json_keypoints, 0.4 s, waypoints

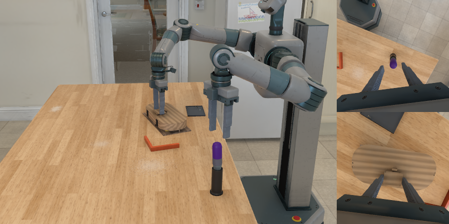R 630 39 835, 0 1 -100, -35 94 0, 66. L 431 699 1004, -1 0 -100, -50 87 0, 64. Base. Camera 646 1947 1562, -3 -93 -36, -100 4 -1
{"right": {"points": [629.6, 38.5, 955.1, 645.0, -1.4, 834.9, 614.9, 79.6, 835.3]}, "left": {"points": [431.7, 699.6, 1124.2, 410.1, 735.7, 1004.2, 451.7, 662.8, 1004.2]}, "base": [0.0, 0.0, 0.000]}

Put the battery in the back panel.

{"right": {"points": [630.1, 39.2, 949.5, 643.2, 2.0, 829.4, 616.2, 77.0, 829.7]}, "left": {"points": [432.0, 699.7, 1124.2, 410.5, 735.3, 1004.0, 452.3, 662.5, 1004.3]}, "base": [0.2, 0.3, 0.000]}
